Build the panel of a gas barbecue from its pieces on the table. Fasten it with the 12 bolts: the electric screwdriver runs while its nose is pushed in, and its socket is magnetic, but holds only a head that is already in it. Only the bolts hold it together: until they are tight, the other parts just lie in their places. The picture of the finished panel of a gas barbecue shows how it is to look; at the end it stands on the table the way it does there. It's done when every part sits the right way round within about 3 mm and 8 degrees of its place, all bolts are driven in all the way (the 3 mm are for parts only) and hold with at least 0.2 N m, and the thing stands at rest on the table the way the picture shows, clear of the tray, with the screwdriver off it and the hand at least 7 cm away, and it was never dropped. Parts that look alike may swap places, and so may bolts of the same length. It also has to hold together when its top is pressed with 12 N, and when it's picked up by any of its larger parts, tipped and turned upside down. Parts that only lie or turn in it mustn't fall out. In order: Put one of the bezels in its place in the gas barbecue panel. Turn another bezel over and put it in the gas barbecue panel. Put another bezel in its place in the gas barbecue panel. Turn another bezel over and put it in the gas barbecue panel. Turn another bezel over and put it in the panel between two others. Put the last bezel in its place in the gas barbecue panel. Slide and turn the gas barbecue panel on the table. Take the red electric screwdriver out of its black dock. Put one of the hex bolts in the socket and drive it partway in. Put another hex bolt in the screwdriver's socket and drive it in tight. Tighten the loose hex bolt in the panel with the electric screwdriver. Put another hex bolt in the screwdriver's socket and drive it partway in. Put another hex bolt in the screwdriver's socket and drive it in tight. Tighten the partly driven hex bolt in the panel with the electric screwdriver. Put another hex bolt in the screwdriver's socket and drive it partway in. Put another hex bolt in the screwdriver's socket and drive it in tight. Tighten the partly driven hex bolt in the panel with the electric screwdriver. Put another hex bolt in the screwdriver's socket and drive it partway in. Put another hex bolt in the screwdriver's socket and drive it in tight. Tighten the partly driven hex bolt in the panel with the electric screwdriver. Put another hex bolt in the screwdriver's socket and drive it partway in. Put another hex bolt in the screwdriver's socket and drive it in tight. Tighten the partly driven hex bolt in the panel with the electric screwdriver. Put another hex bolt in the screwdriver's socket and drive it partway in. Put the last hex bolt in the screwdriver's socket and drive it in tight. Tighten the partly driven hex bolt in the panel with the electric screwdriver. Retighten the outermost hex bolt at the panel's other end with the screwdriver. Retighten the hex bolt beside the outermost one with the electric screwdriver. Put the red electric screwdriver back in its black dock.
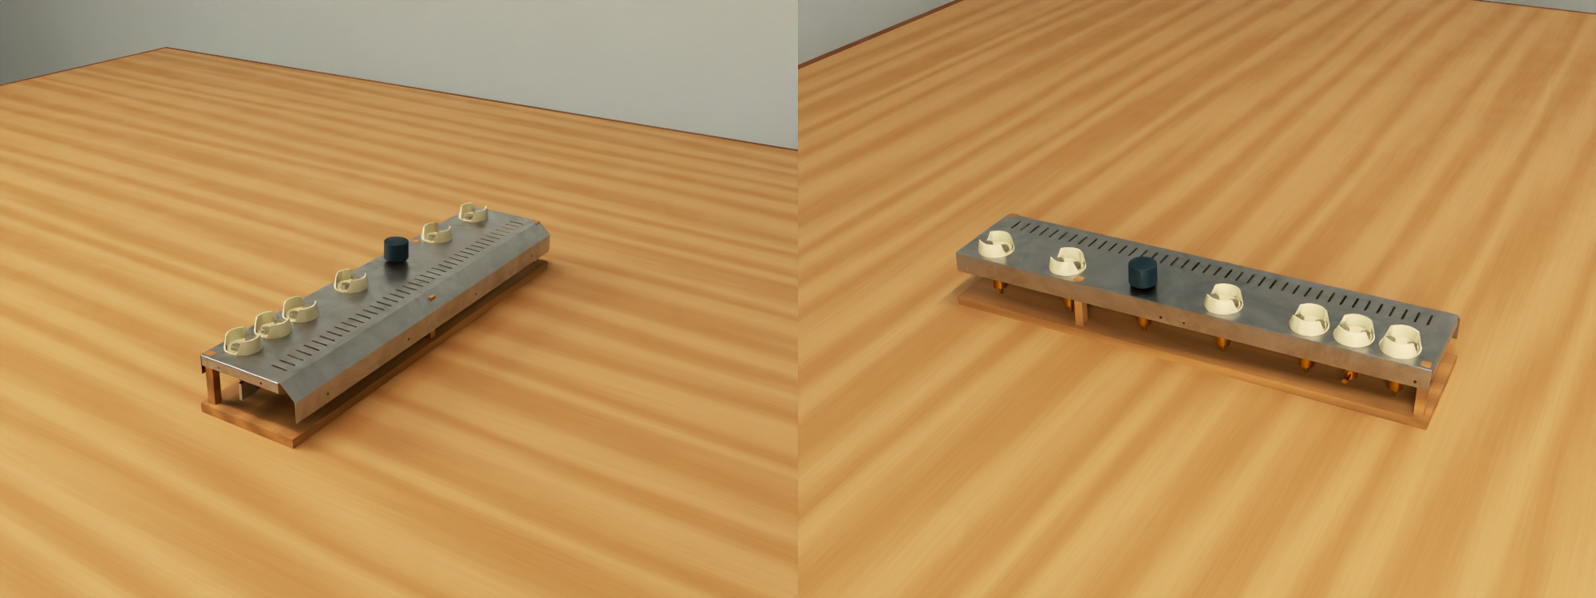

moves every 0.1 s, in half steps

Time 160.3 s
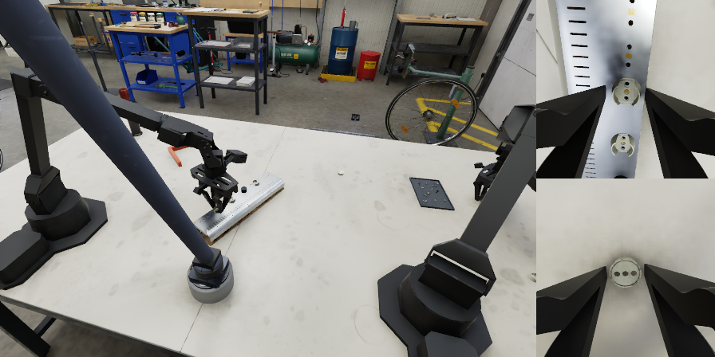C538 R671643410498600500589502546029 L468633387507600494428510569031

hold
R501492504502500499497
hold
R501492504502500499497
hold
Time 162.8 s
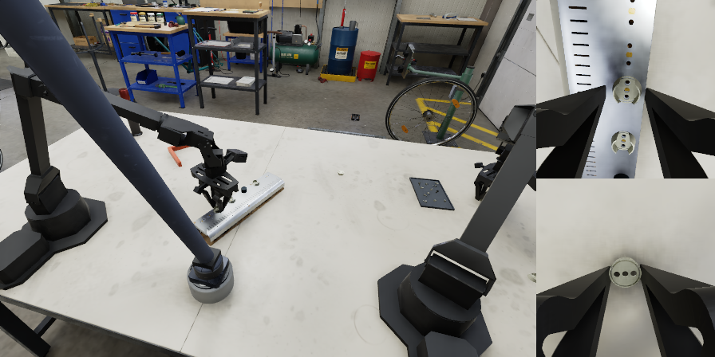C538 R670643410497600500589502546022 L468632387507600494428509569031

R488434514510496500500 L523436518486498488509
R466432515514490505500 L527436535472496485500
R444432518515488511500 L533442553459492485500
R416436521520482518500 L540444570443488479500
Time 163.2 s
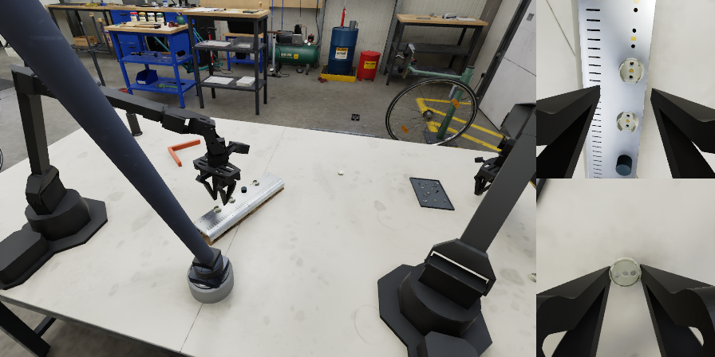C538 R668638411494600502587504549022 L470627389510598485428517568040

R394438524522480524500 L547446587432484475500
R378442529524476530500 L553444597427480464500
R367442531526476533500 L554436606426474452500
R362444530527476535500 L557432607432468443500
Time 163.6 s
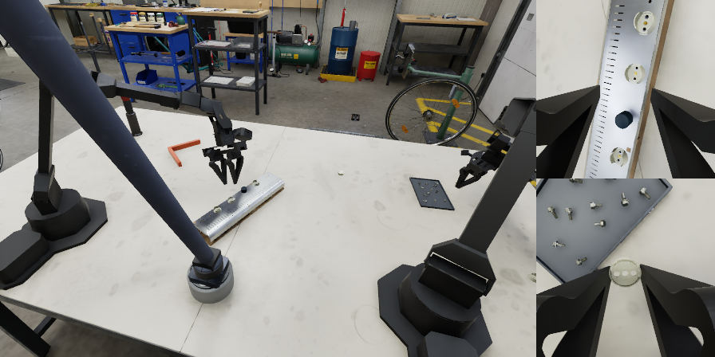C538 R649633415476596511579513560022 L478620404527582449429553547040

R359442530528478536500 L557432607437462437500
R361440529527480537500 L556434605447456433500
R359440530527480537500 L556438605454450432500
R358442528526480536500 L551442606463442431500
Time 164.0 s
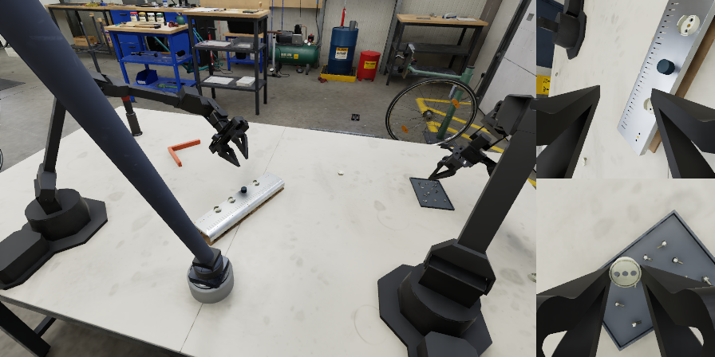C538 R627628419455587518567520571022 L486612421562548438447584512040

R357444524526480536500 L550448604469436433500
R358446521524482537500 L550452597477436440500
R362446520524484537500 L552456586483440448500
R365446521524486537500 L553462567485450459500
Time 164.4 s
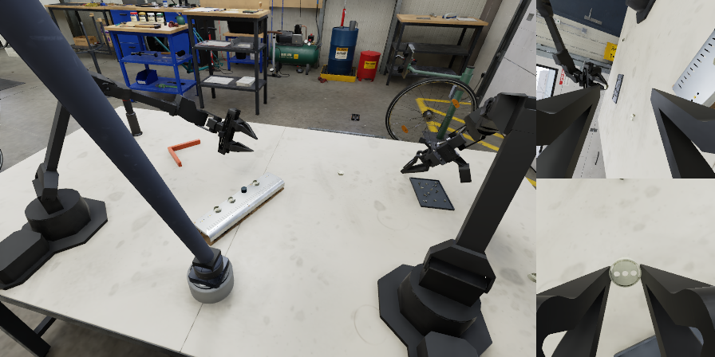C538 R605623422436574521555524580022 L494606436590514458478597486040

R366444523524486537500 L554466547489460468500
R364444524522488538500 L550470525494474477500
R363442525522490538500 L549470509498484484500
R360448524520492538500 L538470505
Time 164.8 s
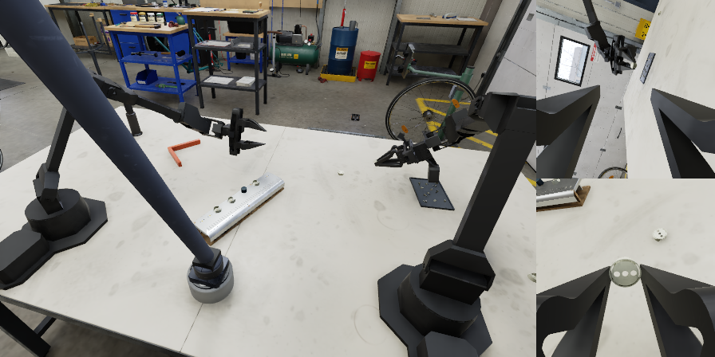C538 R584618426421557523544526586022 L501603441597501474494598479040

R362458523517492537500
R362466523514494537500
R364470524512496538500
R364468524511498536500
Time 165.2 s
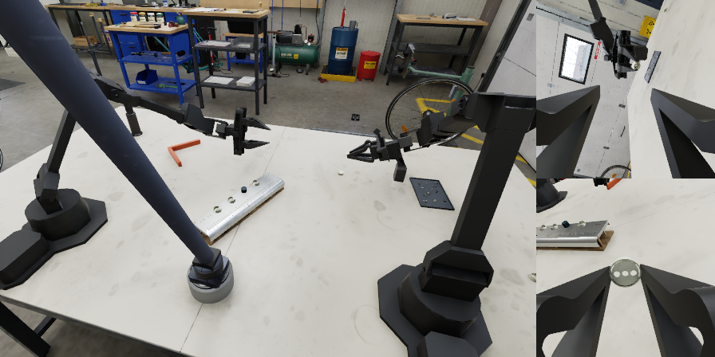C538 R563613430411538523534526590022 L504602442597499476495598479040

R365464521511500536500
R364458524513502535500
R364456526513502535500
R368454529512504533500
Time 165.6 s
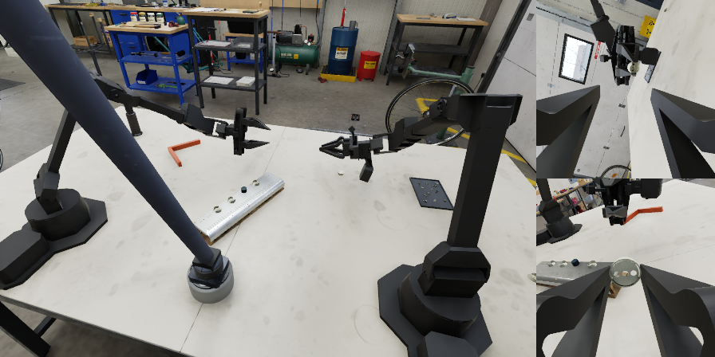C538 R541608433405520524529526592022 L504602442597499476495598479040

R373454529511504532500
R385456528508506529500
R400460525508506524500
R421464520507504520500
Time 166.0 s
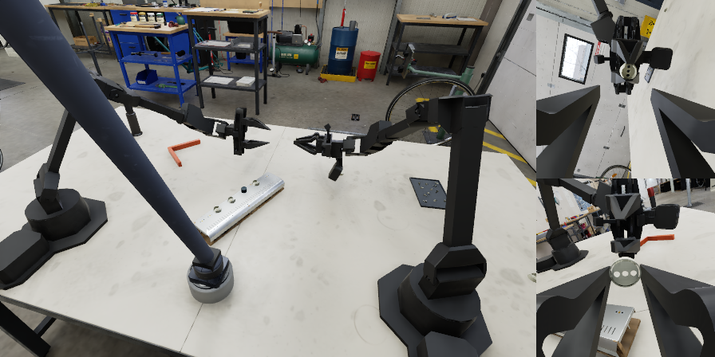C538 R522604436404504526526528592022 L504602442597499476495598479040

R444468518506504515500
R466474515505504511500
R482478513
hold
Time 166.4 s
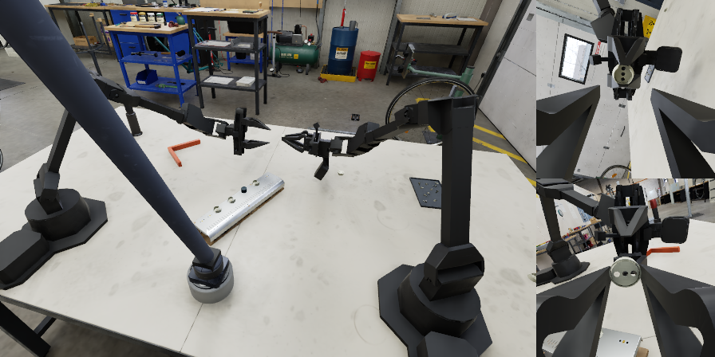C538 R515602437404499527526528592022 L504602442597499476495598479040

hold
hold
hold
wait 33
L508480501502500496497
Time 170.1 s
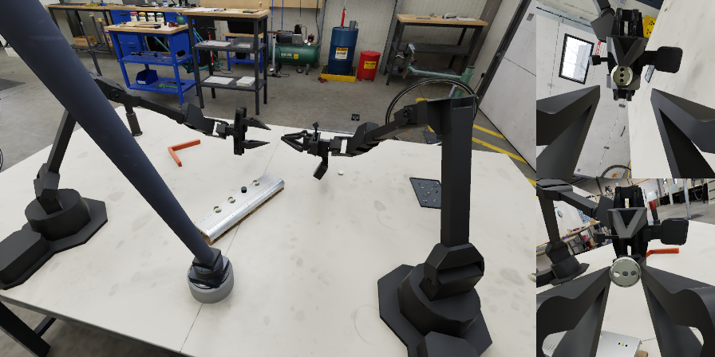C538 R515602438404498528526528592022 L504602442597499476495598479040

L520478498501498494500
L534478493501496494497
L543478488501496494500
L544476486501496494500
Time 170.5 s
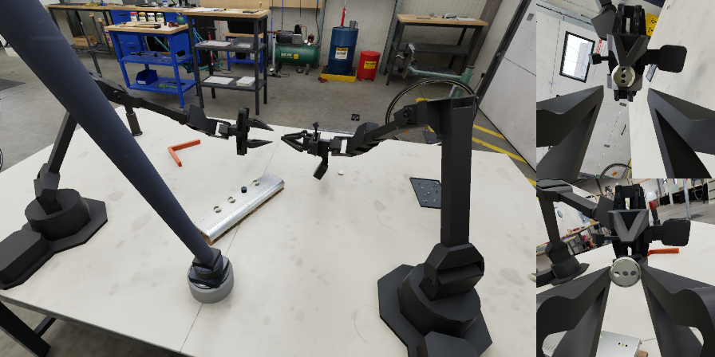C538 R515602438404498528526528592022 L507602441597499478496597478034

L536476489
L525476497
L516478501
L510478503502498496503
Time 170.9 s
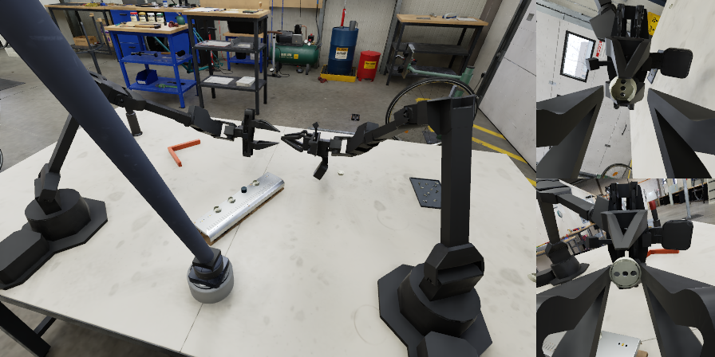C538 R515602438404498528526528592022 L511602439598498478497597478034

hold
hold
L506478501
L506478501501500494503
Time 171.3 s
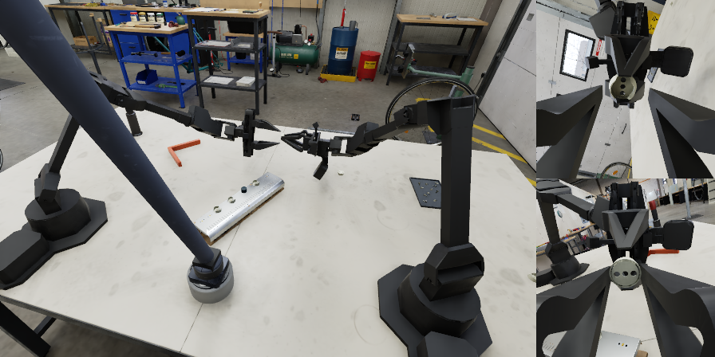C538 R515602438404498528526528592022 L511602440598499479496597478037

L506478501501500494497
hold
hold
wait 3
L504476499502500496503
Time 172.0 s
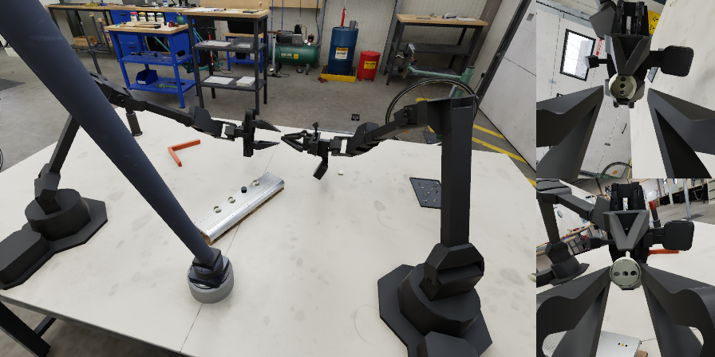C538 R515602438404498528526528592022 L512602440598499479497597478034

hold
L504476499502500496497
hold
hold
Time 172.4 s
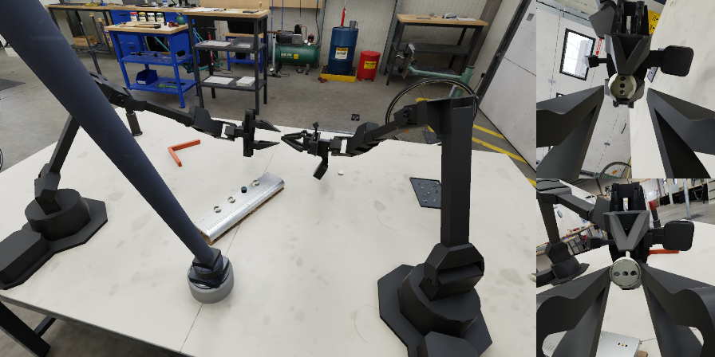C538 R515602438404498528526528592022 L512602440598499479496597477033

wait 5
L509476499
L512476496
L516474496
L515476494505502496500
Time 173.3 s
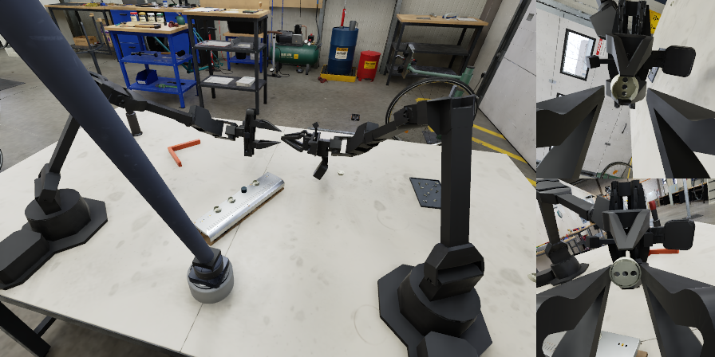C538 R515602438404498528526528592022 L512602440598499479497597478033

L514476495
L510478497
hold
L506480498502500496500
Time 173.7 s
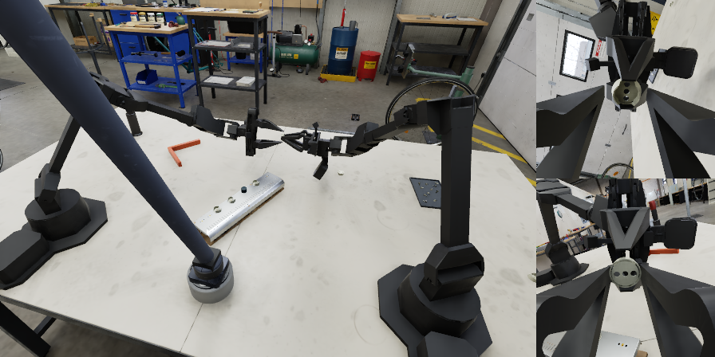C538 R515602438404498528526528592022 L514601439598499479496598479033

L504480499
hold
L504480499
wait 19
L504480499502500496497
hold
L504480499502500496497
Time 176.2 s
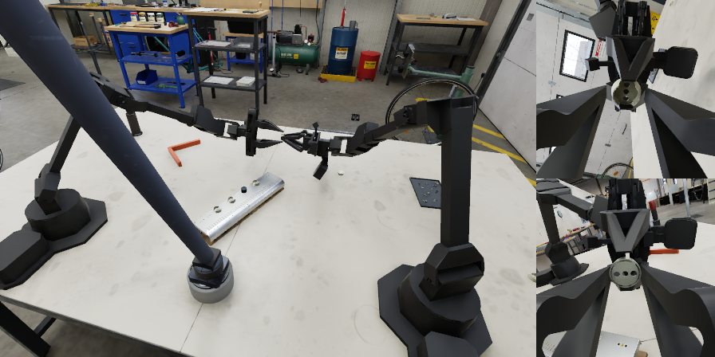C538 R515602438404498528526528592022 L514601439598499479496598479027

hold
L504480499502500496497
hold
L504480499502500496497
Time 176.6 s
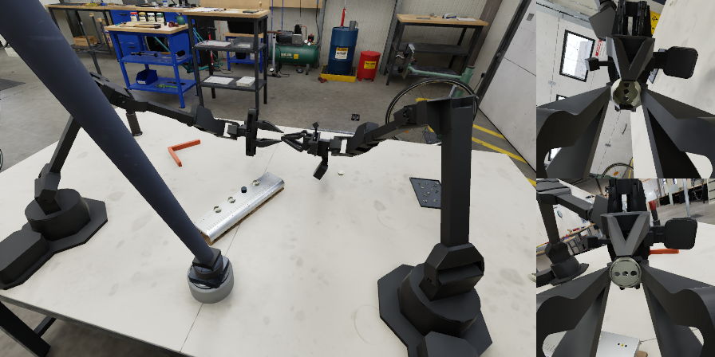C538 R515602438404498528526528592022 L514601439598499479496598479022

hold
L504480499502500496497
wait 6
R498484504504500502514
hold
hold
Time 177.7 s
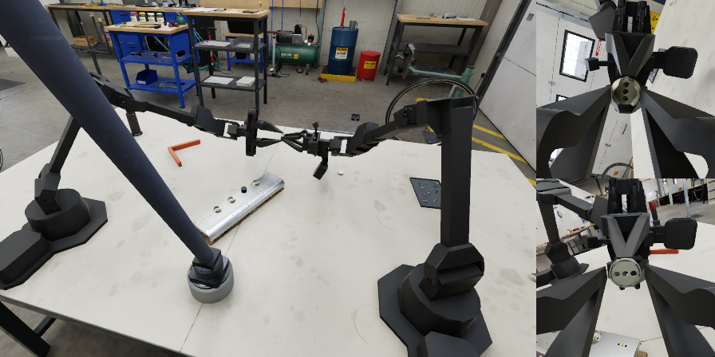C538 R515602438404498528526528592029 L514601439598499479496598479022

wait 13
R500484503
R503478500 L499470498504500495500
R509470499507500503500 L490458500504500492500
R516466498 L482454503
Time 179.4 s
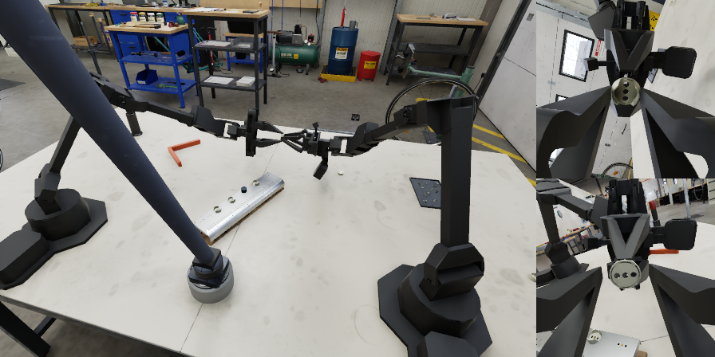C538 R515602438404498528526528592036 L513602439598500479496598479022

R525466497 L475452503506500491500
R534466495512498499500 L468446503510502490500
R541466495518492494504 L463448500517506490500
R549480497525484487500 L459454490526514491500
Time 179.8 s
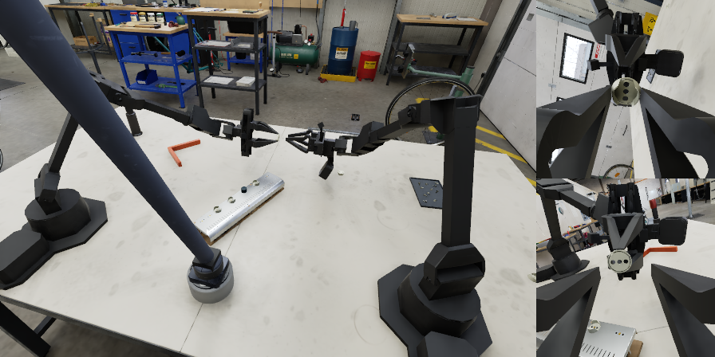C538 R520602437403500526525525594040 L509602439597500477496598482022

R553498501531478478500 L456458480539522492500
R556510506540468466500 L458460469550530491500
R557522508546460457500 L460460458565536490500
R560526511552454453500 L461462449572544490500
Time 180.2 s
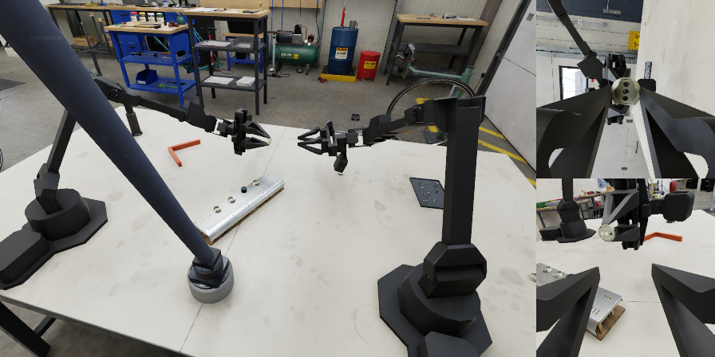C538 R528606438402515510510503599040 L503603435592507462496600508022

R561526513557450449500 L462464444576548490500
R562526514557448446500 L462466441578552486500
R562526514556446445500 L463466438577554484500
R565526515556446445500 L463468435576556482500
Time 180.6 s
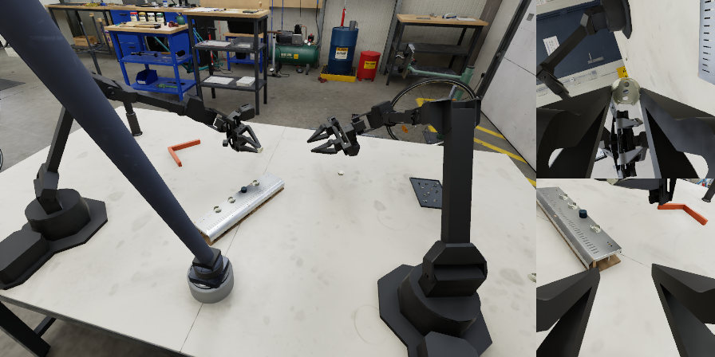C538 R538612439410543491478475594040 L497605426579522443507589545022

R567526518556446445500 L464470432575556481500
R568526520554446444500 L464474432574558479500
R564526520552444443500 L466476436572560477500
R563526519550444442500 L464476440570562477500
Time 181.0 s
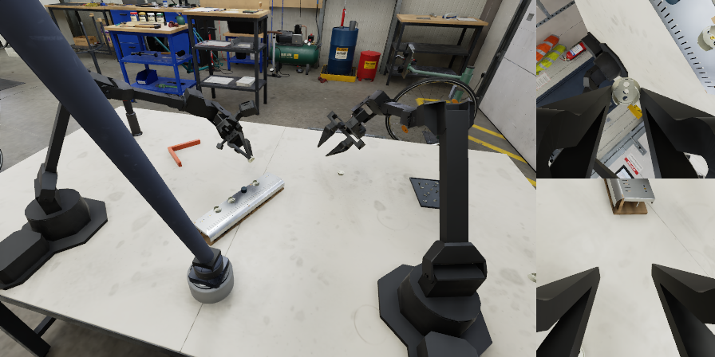C538 R549618441432572483443464573040 L490608415561540432532565568022

R560522518548442441500 L465476441569562475500
R562512522550444439500 L462478441566564475500
R566500527550446437500 L462478441564564476500
R564500528548450441500 L460482440561566476500
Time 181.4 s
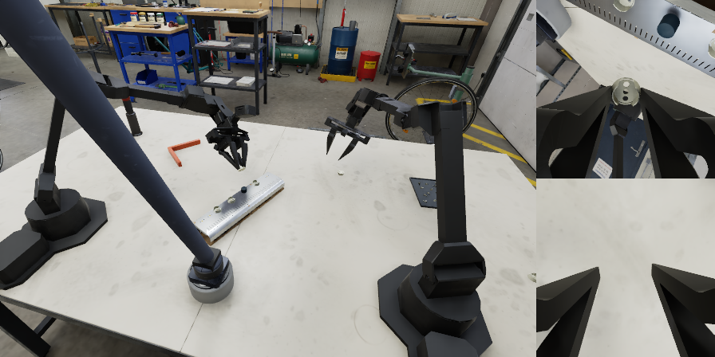C538 R559625443465593485413475543040 L484611406542559431562537569022

R558500525546456445500 L456486443560566477500
R547502518538462453500 L454490442560568477500
R538508515529470462500 L455494444558570478500
R527516510520480473500 L458494444555570478500
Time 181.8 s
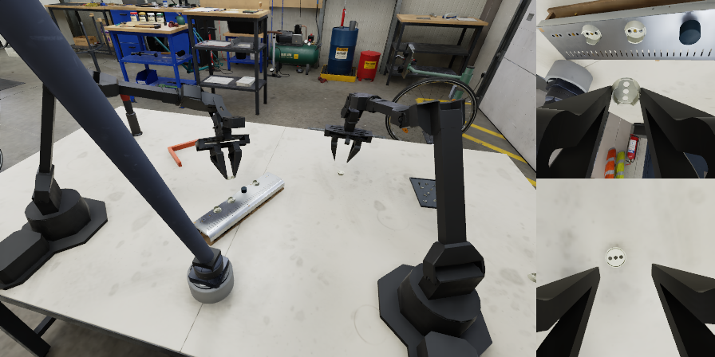C538 R566631445492600495402493521040 L477613398524575439588510546022

R517524507512488482500 L461494446552570477500
R509518506 L463494448552570477500
L462496451552572477500
R500502503 L461496449552572480500
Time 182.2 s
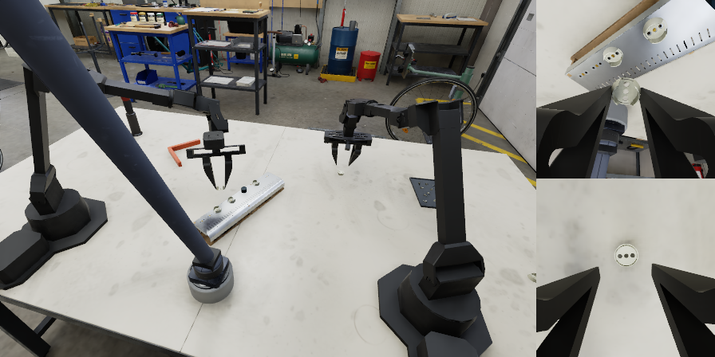C538 R568635446498600498402498517040 L470617389510588454599493508022

L459496450550574481500
L459494450550574481500
L461496452549576482500
L466500456546572482500
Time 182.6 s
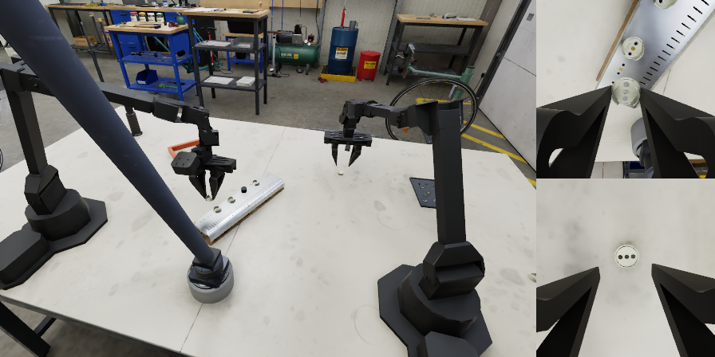C538 R568635446498600498402498517040 L463620381502597476593489465022

L468506459541566485500
L475508466535556487500
L480506472529544489500
L487504482522532489500
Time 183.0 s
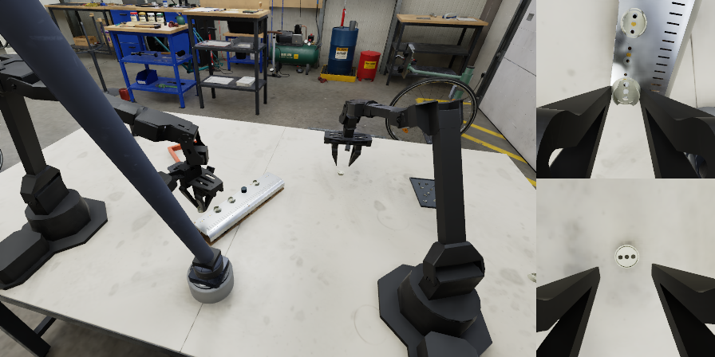C538 R568635446498600498402498517040 L459624376501600493579495438022

L495502489513520491500
L499498496507512490500
hold
hold
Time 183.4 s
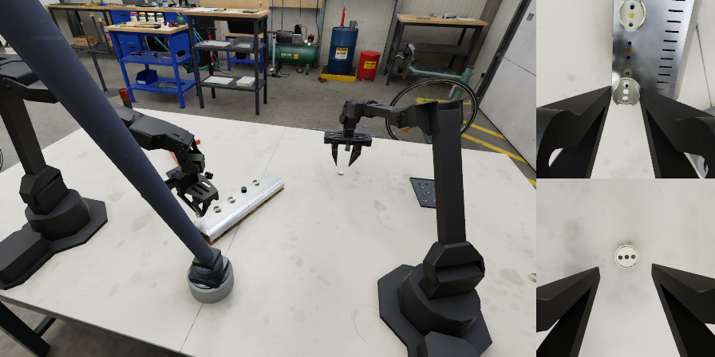C538 R568635446498600498402498517040 L458627375502600498573497432022

hold
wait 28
L506486498498502494500
L504500499498500497500
L506512501495500496500
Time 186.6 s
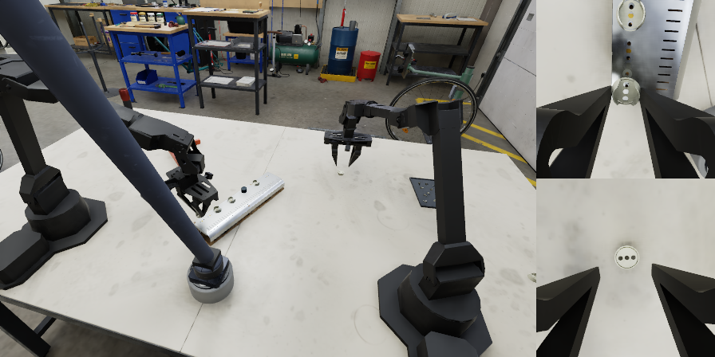C538 R568635445498600498402499517040 L458627375503600498572497431022

L505518504
L504520505
L502514503496498498500
hold
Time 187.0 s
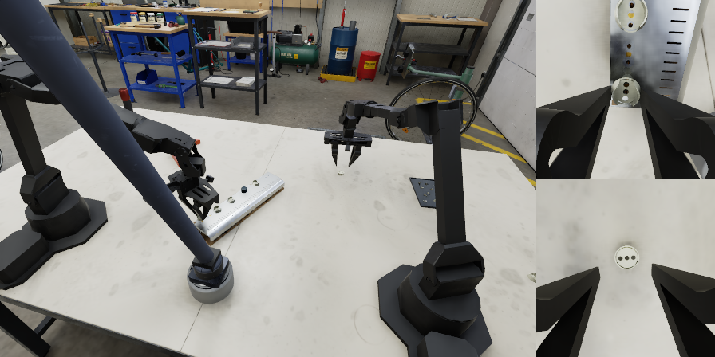C538 R568635445498600498402499517040 L458630375503600496573495431022

hold
L504498502
hold
hold
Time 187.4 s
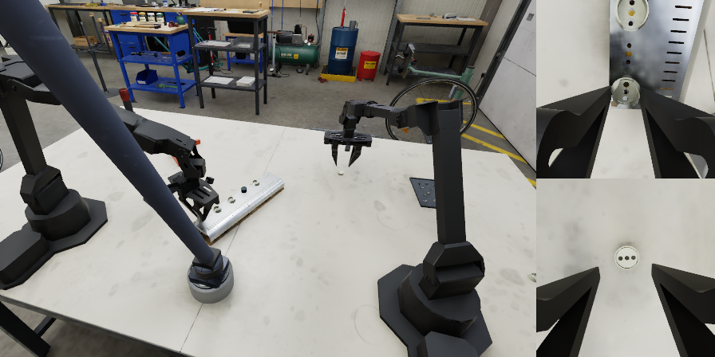C538 R568635445498600498402499517040 L458631375503600495573495432022

hold
hold
hold
hold
hold
hold
hold
hold
hold
hold
hold
hold
hold
L504496502500500497500
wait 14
L503500500
L503504500
